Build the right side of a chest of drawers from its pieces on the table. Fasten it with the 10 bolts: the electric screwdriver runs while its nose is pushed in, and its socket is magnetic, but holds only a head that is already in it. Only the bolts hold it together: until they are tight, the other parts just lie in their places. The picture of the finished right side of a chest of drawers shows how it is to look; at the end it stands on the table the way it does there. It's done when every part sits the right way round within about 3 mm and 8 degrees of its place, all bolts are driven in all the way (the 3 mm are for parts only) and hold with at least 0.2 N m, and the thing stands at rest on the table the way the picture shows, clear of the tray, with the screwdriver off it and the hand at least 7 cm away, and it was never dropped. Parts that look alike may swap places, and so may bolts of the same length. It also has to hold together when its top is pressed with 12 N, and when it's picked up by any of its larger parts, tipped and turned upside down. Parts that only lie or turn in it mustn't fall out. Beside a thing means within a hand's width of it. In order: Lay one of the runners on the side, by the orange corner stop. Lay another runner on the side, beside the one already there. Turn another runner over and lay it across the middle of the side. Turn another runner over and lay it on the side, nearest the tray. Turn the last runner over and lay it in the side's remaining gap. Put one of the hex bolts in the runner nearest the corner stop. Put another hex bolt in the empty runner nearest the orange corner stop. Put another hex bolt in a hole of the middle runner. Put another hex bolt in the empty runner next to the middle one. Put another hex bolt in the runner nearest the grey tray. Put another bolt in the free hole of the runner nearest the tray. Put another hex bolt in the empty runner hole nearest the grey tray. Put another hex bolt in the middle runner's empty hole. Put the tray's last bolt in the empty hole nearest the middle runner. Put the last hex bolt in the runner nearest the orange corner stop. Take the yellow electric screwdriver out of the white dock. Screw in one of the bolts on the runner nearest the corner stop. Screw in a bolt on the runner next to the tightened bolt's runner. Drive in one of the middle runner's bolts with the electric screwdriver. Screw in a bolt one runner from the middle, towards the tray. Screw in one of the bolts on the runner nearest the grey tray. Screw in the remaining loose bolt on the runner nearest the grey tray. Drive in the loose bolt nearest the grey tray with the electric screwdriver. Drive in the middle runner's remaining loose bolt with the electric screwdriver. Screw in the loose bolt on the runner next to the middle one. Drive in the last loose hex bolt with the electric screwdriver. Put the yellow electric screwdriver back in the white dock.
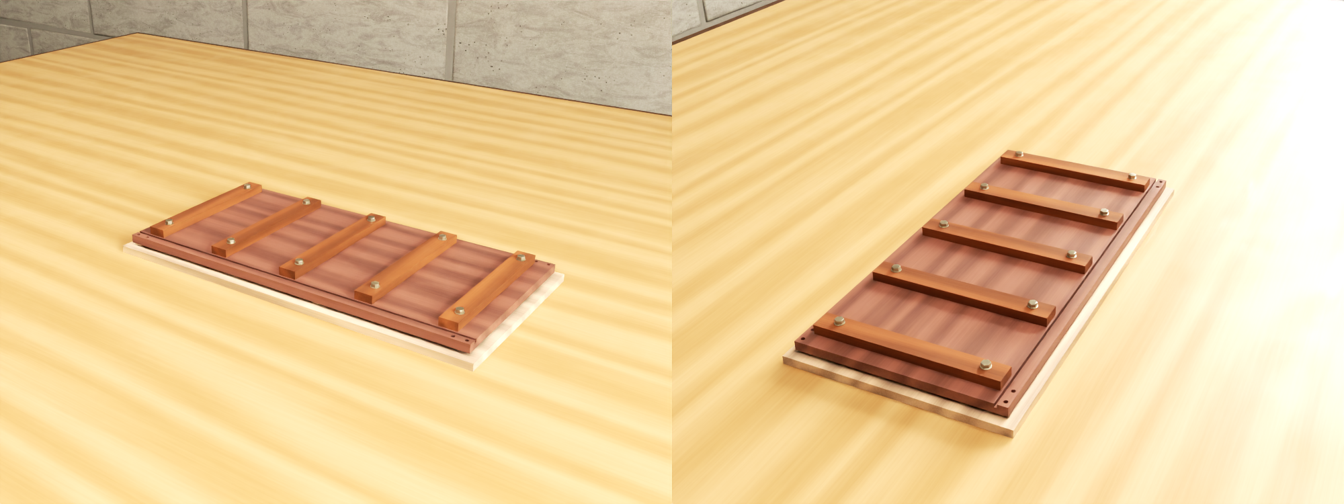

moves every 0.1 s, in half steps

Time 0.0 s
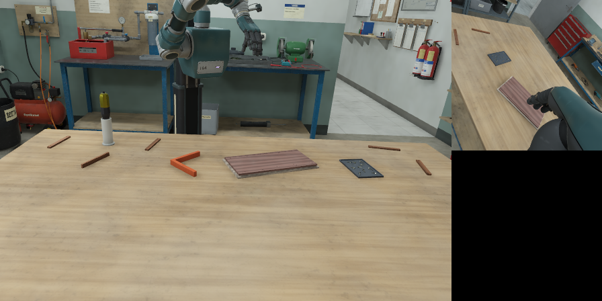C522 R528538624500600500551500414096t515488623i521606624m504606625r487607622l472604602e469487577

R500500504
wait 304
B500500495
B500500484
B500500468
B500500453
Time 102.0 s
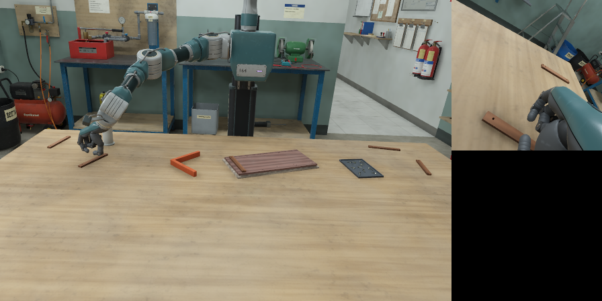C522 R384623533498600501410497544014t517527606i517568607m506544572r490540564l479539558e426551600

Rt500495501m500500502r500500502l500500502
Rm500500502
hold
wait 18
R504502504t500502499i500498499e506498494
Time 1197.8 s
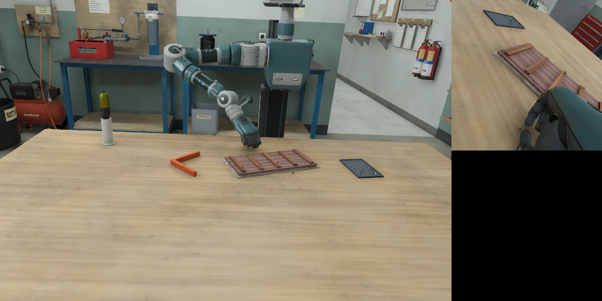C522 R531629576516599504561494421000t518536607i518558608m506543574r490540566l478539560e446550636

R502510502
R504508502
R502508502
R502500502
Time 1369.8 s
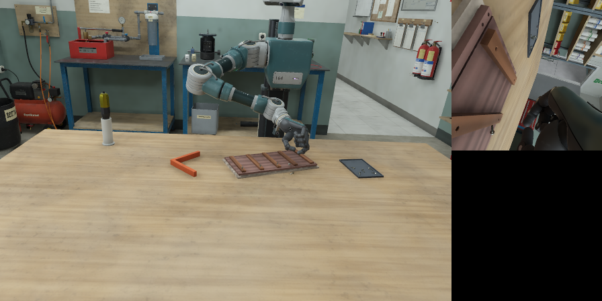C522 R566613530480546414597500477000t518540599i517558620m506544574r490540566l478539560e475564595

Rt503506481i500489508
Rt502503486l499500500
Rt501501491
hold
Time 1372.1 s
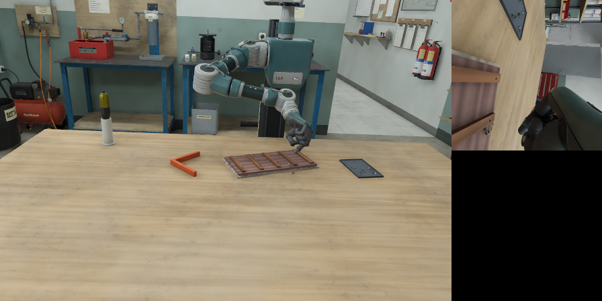C522 R565610529461565435584497447000t521545581i517548624m506544574r490540566l477539560e483562589

R499498490520548477500
R497500488518550475500
R495502488516550471500
R495504490514550471500
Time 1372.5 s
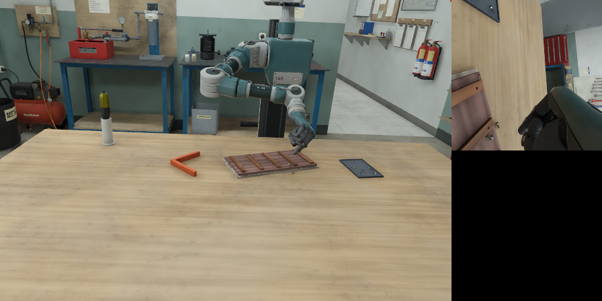C522 R564611527456580459560493421000t521545581i517548624m506544574r490540566l477539560e489565586

R495504490510548469500
R495506490506548470500e518520497
R495506490504550468500
R495508492500550468500
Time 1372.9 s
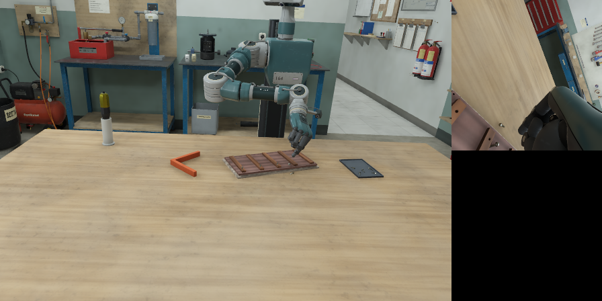C522 R563612525465591478528488405000t521545581i517548624m506544574r490540566l477539560e493569585

R493510492498550470500
R491512493494548470500
R494512494492548470500e514528505
R494516494488548473500
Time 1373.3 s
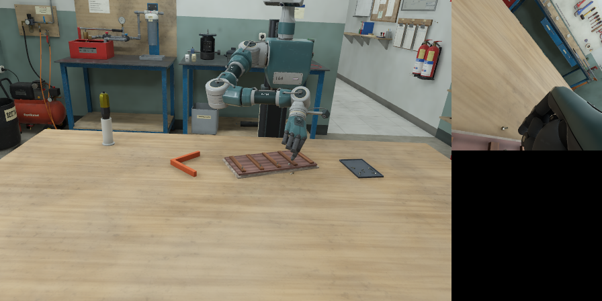C522 R561615524479597485491483402000t521545581i517548624m506544574r490540566l477539560e496576586

R496518494486548475500
R496522496489540479500
R498522500491530485500
R500518502493516490500
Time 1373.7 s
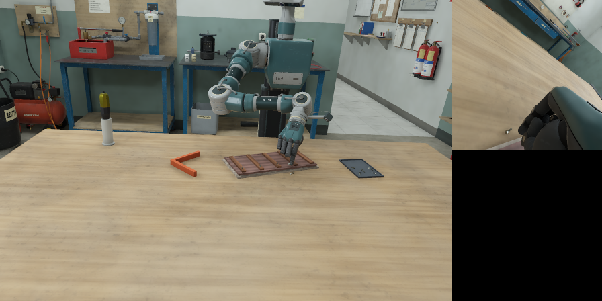C522 R561619523490598482461480410000t521545581i517548624m506544574r490540566l477539560e499582588

hold
hold
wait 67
R500500502
R500508502
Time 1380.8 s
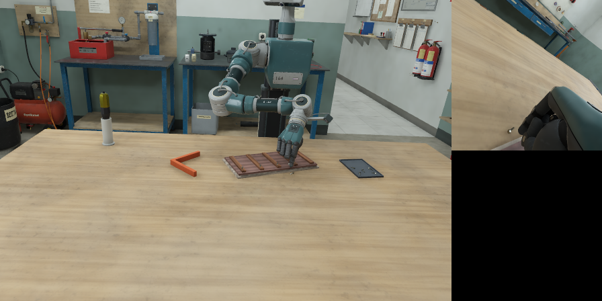C522 R561620523491598481459479411000t521545581i517548624m506544574r490540566l477539560e499583588

R500518502
R500522502
R500518502e500502500
R500514502
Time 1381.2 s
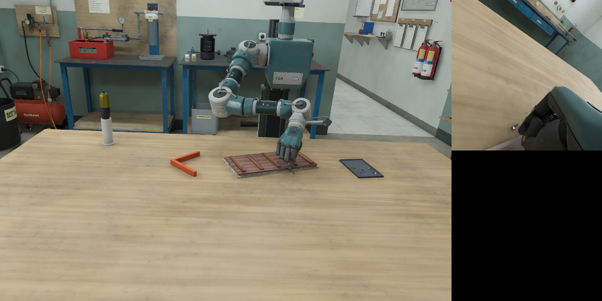C522 R561624523491598481459479411000t521545581i517548624m506544574r490540566l477539560e499585589

R502510500
R502508500500502500500
R504504498
R506502498
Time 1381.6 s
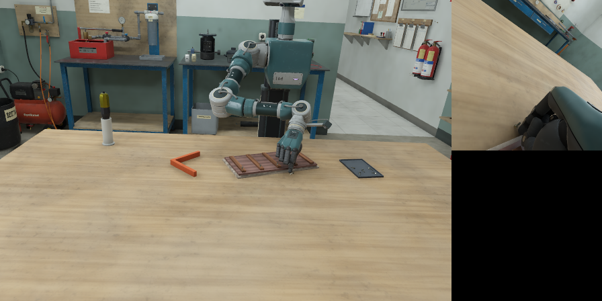C522 R561626522491598481458479412000t521545581i517548624m506544574r490540566l477539560e499585589

R508500495i499503501
R508500495
R508500495
R508500493
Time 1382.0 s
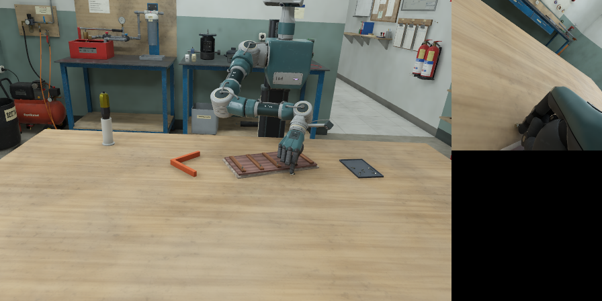C522 R562626521491598481458479412000t521545581i517550625m506544574r490540566l477539560e501585588

R508500493
R508500493
R508500493
R506500494
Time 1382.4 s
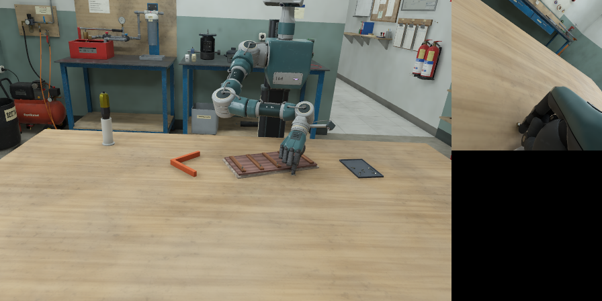C522 R563626520491598481458479412000t521545581i517550625m506544574r490540566l477539560e503585588

R503500492
R503500492i500499500
R501500490
R501502492i500498499
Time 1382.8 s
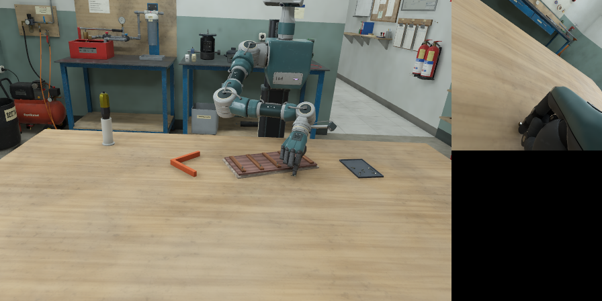C522 R564626518491598481458479412000t521545581i517550625m506544574r490540566l477539560e504585587

R501502492i501495498
R501502492
R501502492i501496499
R499500492i501496499
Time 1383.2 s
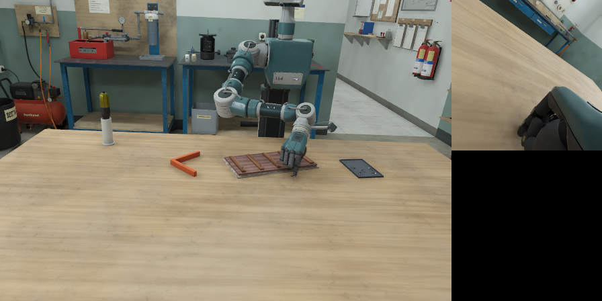C522 R563626516491598481458479412000t521545581i518544623m506544574r490540566l477539560e504584587

R499500492
R497500492i500500499
R496498494
R494498494i499501500
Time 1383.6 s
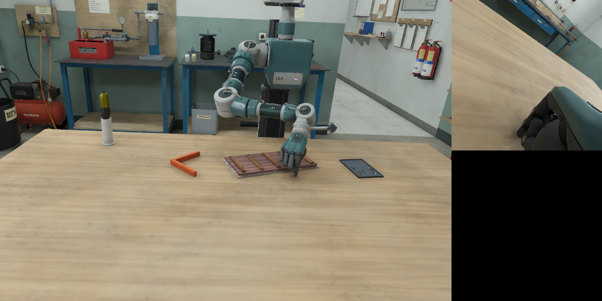C522 R562626514491598481458479412000t521544581i519542622m506544574r490540566l477539560e504584587

R494498494i499504502
R494498494i499505502
R494500496i499504502
R494500496
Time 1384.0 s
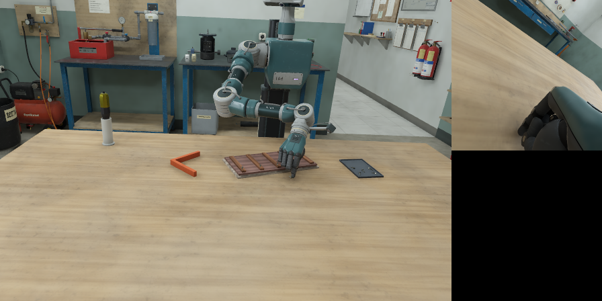C522 R561626513491598481458479412000t521544581i517547624m506544574r490540566l477539560e504584587

R494500496i499503501
R492500497i500501500
R492500499
R492500501
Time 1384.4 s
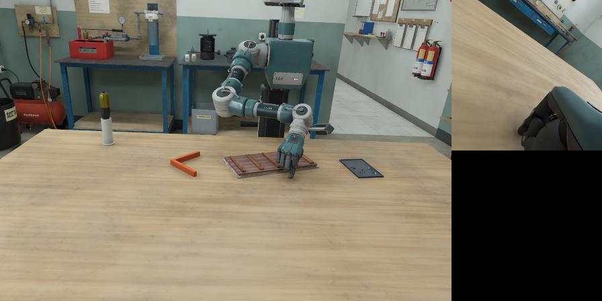C522 R559626512491598481458479412000t521544580i518546624m506544574r490540566l477539560e502583587

R492498501e492492501
hold
hold
R504492504i500502501
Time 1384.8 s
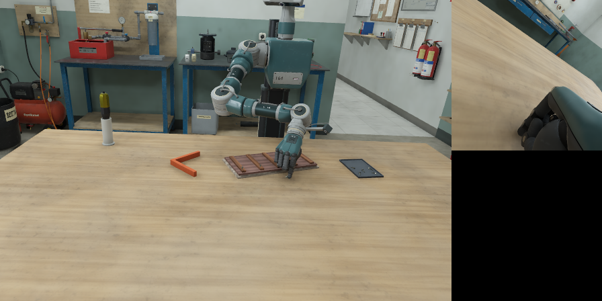C522 R558626511491598481458479412000t521544580i518546624m506544574r490540566l477539560e501582587

R504480506
R507472516
R510470527
R513472541
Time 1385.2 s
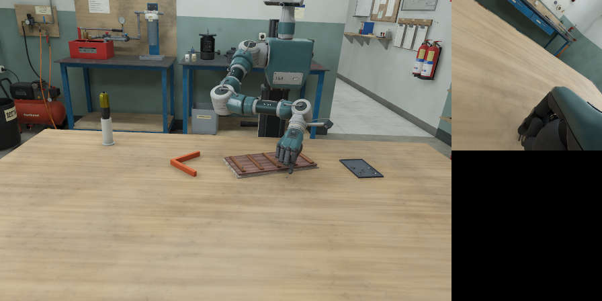C522 R559622514491598481458479412000t521544581i518548625m506544574r490540566l477539560e501582587

R513474549
R512480553
R512484553e490500503
R509492549
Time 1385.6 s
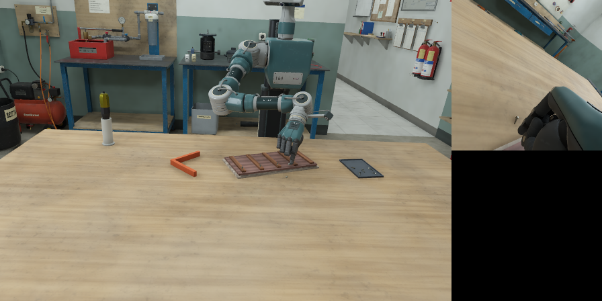C522 R561618524491598481458479412000t521544581i518548625m506544574r490540566l477539560e499582588

R507496540
R504500524
hold
hold
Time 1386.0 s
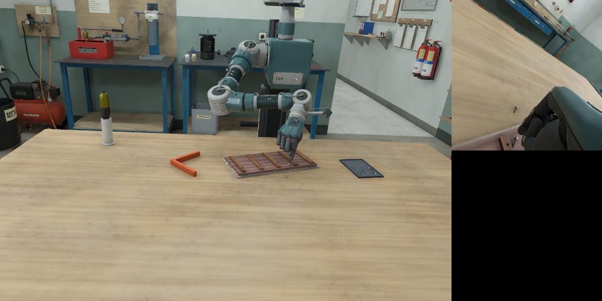C522 R561617529491598481458479412000t521544581i518548625m506544574r490540566l477539560e498583589

hold
R502498502
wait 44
R504506502
R508516501
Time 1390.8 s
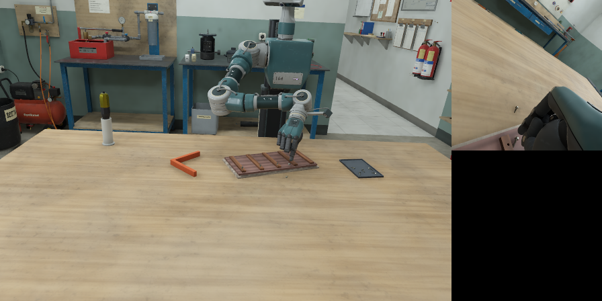C522 R562618529491598481458479412000t521544581i518548625m506544574r490540566l477539560e498583588

R510522503
R508520503
R504514502
R502510502
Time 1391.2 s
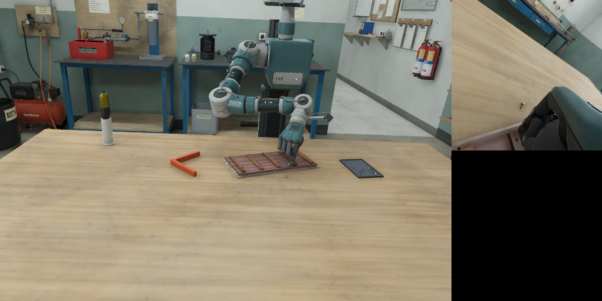C522 R563622529491598481458479412000t521544581i518548625m506544574r490540566l477539560e499585589

R500506502
R498502504
R496500504
R494498504
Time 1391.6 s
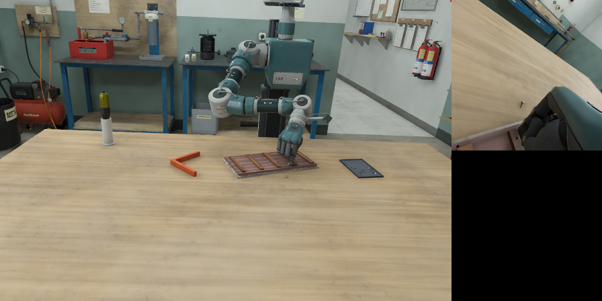C522 R562622530491598481458479412000t521544581i518548625m506544574r490540566l477539560e499585590

R494498504
R494498504
R496498504
R494498506
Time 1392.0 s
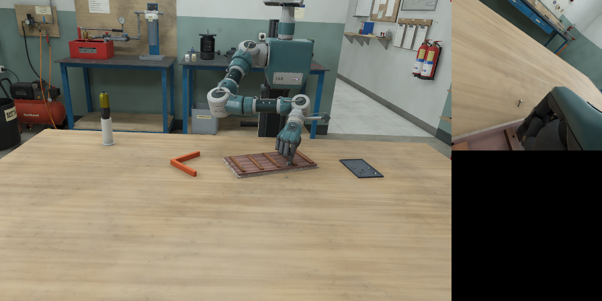C522 R561622530491598481458479412000t521544581i518548625m506544574r490540566l477539560e497585590

R494500506
R494500504
R496498504
R496498504
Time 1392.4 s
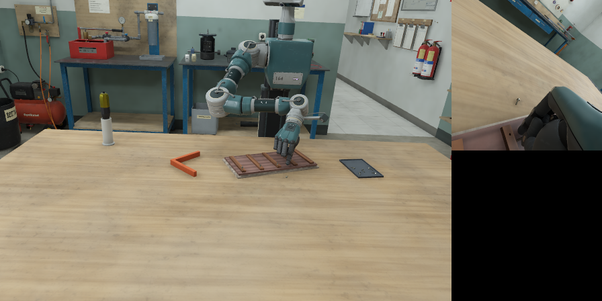C522 R559622531491598481458479412000t521544581i518548625m506544574r490540566l477539560e496585591

R496500504
hold
R500492502
R502482500
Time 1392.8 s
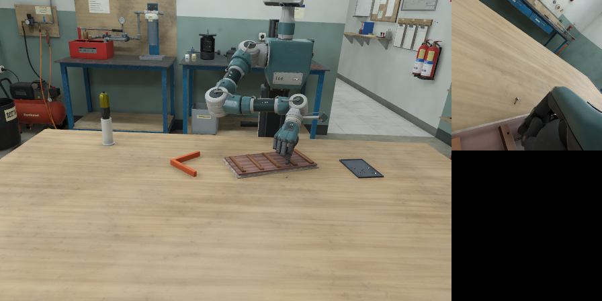C522 R559621531491598481458479412000t521544581i518548625m506544574r490540566l477539560e495585591

R500472500e497482492
R496466504
R491464509
R489466511
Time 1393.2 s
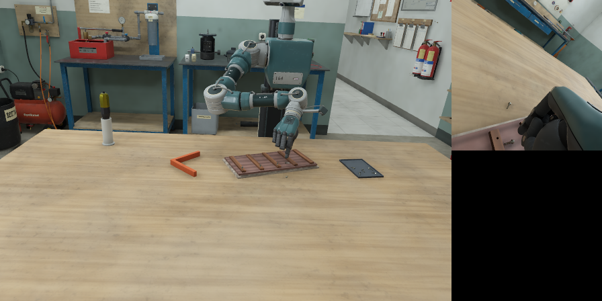C522 R557615532491598481458479412000t521544581i518548625m506544574r490540566l477539560e494582590

R491474509
hold
hold
hold
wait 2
